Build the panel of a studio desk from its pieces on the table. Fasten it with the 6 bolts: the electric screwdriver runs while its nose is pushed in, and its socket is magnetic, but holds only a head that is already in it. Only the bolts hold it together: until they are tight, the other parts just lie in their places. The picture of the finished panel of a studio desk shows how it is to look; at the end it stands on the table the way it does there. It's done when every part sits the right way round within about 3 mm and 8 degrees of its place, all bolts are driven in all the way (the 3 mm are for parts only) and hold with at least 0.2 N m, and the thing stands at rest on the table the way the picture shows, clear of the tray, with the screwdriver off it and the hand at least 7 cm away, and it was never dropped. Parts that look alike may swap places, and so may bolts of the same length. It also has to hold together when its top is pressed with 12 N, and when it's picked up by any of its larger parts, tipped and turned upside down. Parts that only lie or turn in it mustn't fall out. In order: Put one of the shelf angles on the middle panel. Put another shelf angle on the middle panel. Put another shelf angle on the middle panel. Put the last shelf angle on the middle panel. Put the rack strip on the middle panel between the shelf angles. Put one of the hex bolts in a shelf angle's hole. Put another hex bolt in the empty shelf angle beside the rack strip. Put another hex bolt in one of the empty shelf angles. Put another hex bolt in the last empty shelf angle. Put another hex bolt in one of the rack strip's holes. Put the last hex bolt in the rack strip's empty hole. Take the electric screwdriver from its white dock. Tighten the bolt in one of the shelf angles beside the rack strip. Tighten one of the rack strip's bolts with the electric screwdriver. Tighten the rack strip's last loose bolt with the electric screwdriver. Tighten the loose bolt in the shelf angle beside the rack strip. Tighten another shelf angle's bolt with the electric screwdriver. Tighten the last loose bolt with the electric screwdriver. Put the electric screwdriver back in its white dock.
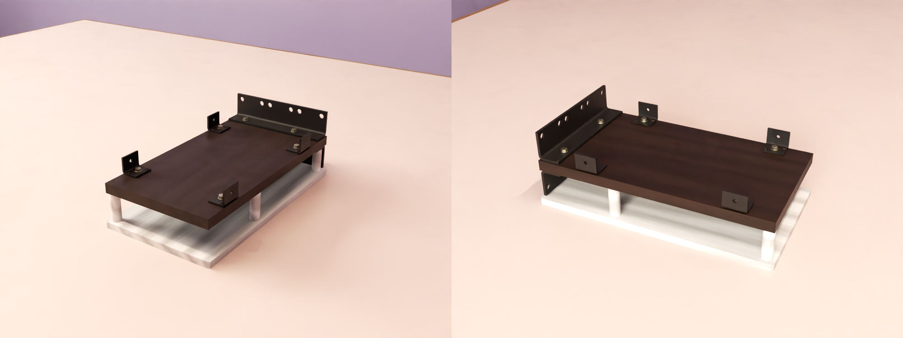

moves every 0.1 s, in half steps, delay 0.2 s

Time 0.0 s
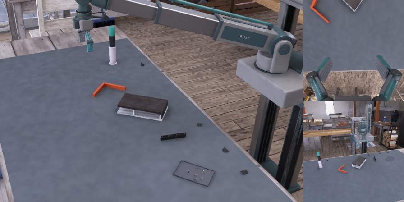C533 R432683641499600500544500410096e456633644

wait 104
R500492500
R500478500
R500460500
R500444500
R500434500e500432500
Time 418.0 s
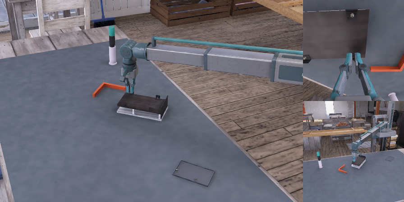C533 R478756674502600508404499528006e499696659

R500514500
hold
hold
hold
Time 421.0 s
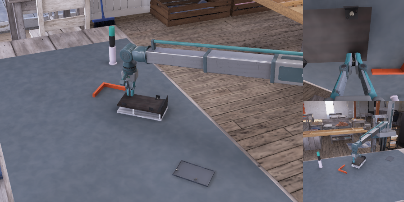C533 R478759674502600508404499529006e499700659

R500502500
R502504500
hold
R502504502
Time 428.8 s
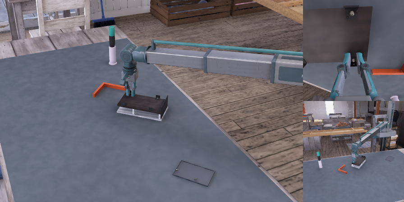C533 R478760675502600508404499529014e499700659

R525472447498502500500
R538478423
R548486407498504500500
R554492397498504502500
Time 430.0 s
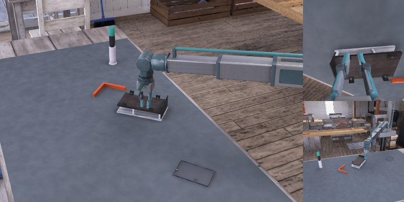C533 R499751634501600506406499533018e522692623

R560498393496504500500
R558502393498504500497
R556502393498504500500
R552506395
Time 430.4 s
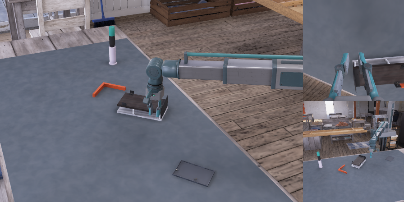C533 R509751616501600504406499535022e532691607

R552510397498504502500
R552516395
R554520395496504500500
R554522395496504500500
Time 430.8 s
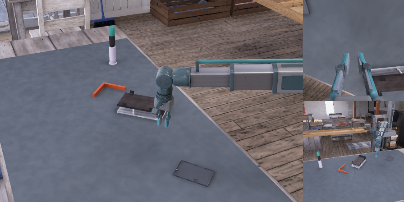C533 R518752597500600504407499537020e542692591

R554522397496504500505
R556522395
R558522395498502500503
R558524395498504500500
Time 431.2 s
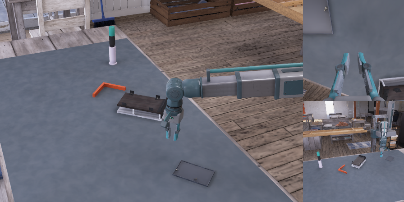C533 R527755579500600502408499539020e552695576

R556524395
R556522393496504500500
R556522397
R550520407496504502500
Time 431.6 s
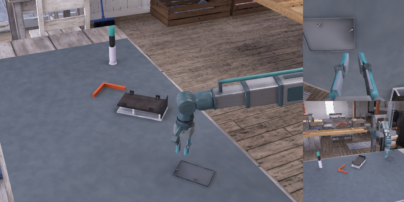C533 R537759561500600501409499541023e562698561

R542516423
R533510443498502500504
R521506464
R512502482
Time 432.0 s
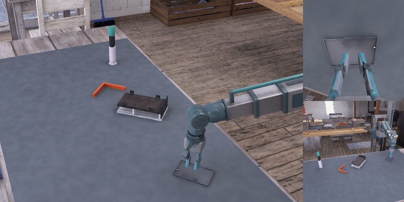C533 R546763544499600500410499543023e570701548

hold
R502500498498500500497
hold
hold
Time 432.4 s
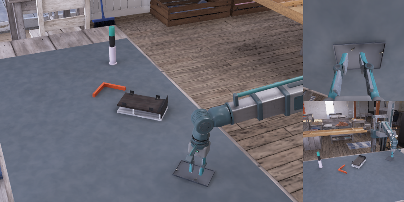C533 R549763539499600499410500543027e573701544

hold
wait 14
R500502500
R500506498500502500497
R500514498502504500500
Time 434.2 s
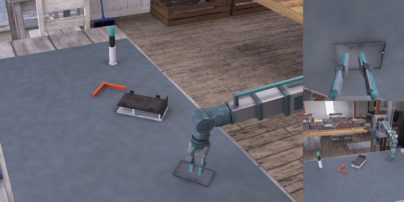C533 R549763539499600498410500543024e573701545

R500524498502508500496
R500532498500510500500
R500534498500510500500
R500530498
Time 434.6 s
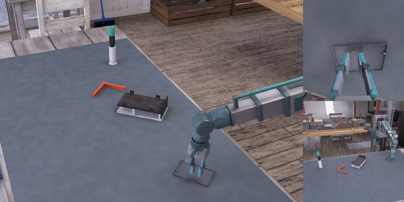C533 R549766539499600499411500546020e573703544

R500522500500504500500
R500514500
R500508502
hold
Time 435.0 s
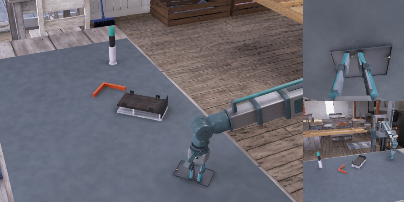C533 R549771539499600499413500549020e573707544

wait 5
R500504500500500500490
R500504500500500500490
R500504500500500500490
R500504500500500500490
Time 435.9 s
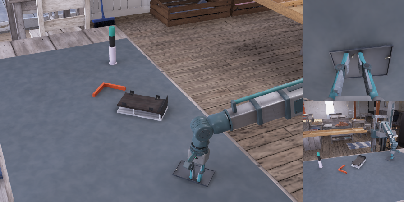C533 R549771539499600499413500550019e573708544

hold
hold
R498504500
hold
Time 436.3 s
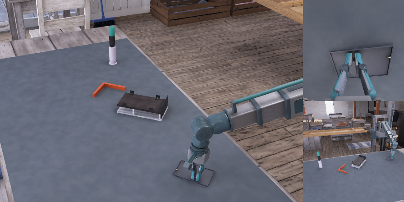C533 R549771539499600499413500550007e573708544

R500504500500500500497
hold
hold
hold
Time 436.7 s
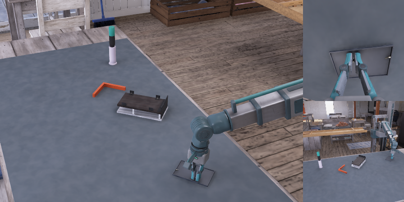C533 R549771539499600499413500550006e572708544

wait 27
R500500500
R498498502
R494492508
R488486520500502500500
R477486541500506500500
R465490561500508500500
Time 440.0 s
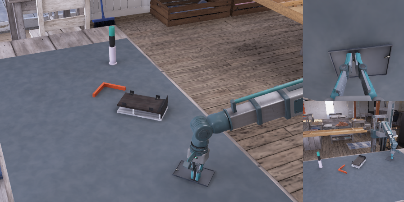C533 R548771540499600499413500550006e572708544

R460498571500510500500
R462506569500508500500
R471510555500506500500
R481512536
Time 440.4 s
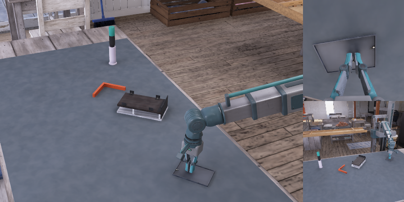C533 R543769550499600499416500554006e568706552

R490510518
R496508508
hold
R500502502502502500508
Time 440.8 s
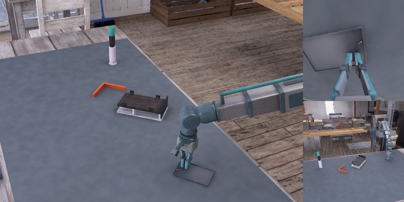C533 R540771556499600499417500556006e564708558

hold
R502500500500500500500
hold
hold
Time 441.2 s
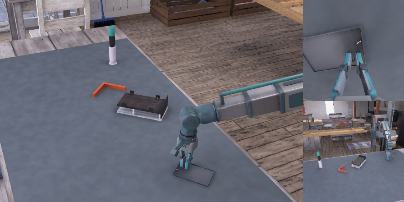C533 R539771556499600499417500556015e564708558

R500502500
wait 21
R500496500
R500490498
R500482500494500504500
R500476500488500510504
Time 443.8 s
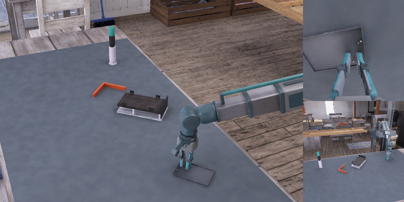C533 R540771556499600499417500556014e564708558

R502476504474500519500
R504480506463500525500
R506486510449500533500
R506490510441500537500
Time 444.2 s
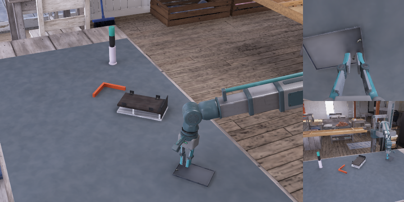C533 R540768556494600493417500556014e567705561

R508492512439500541500
R506494510437500541500
R506496510437500543500
R504498510437502541505
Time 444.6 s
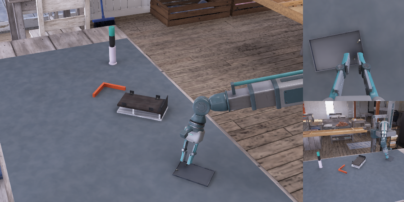C533 R541766558475589462417501556018e579708577

R504498510443502539500
R504498508449502535500
R502498506461500527496
R502498504472500519500
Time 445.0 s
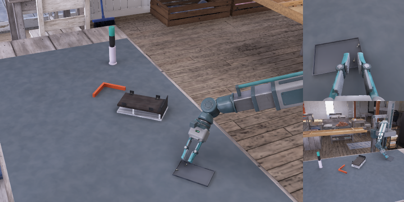C533 R542765560456561434417501556024e589721592

hold
R500500500494500504500
hold
hold
